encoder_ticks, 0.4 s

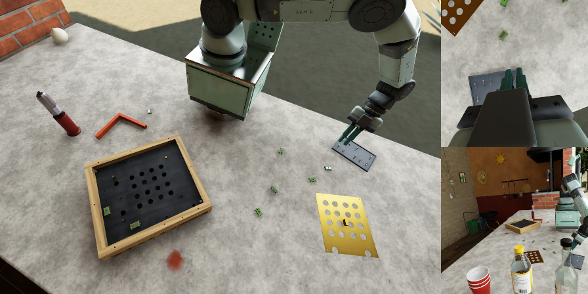R joints -89 69 21 77 -52 65 151, -8 495 57, 47 -16 -87, -28 -96 2, 11. Camera 604 231 644, -51 -19 -84, -44 89 6
1039,2830,2289,2929,1458,2790,3766,11

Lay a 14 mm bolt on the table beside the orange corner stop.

1024,2845,2282,2909,1457,2787,3788,11
